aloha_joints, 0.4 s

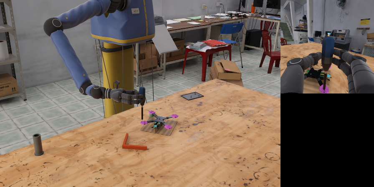R joints 50 77 -101 87 48 25 172, 763 -585 212, 83 56 -1, 56 -83 2, 28, tips 0 -26 176, 15 24 178, -15 24 178. Torso joints 826. Base. Camera 1926 -1695 893, -67 64 -38, 69 72 0
[0.866, 1.350, -1.770, 1.522, 0.832, 0.442, 2.995, 0.18, 0.000, -0.026, 0.176, 0.015, 0.024, 0.178, -0.015, 0.024, 0.178, 0.826, 0.000, 0.000, 0.000]

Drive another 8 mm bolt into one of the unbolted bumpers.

[0.857, 1.338, -1.769, 1.506, 0.839, 0.444, 2.991, 0.08, 0.000, -0.002, 0.167, 0.015, 0.006, 0.171, -0.015, 0.006, 0.172, 0.826, 0.000, 0.000, 0.000]
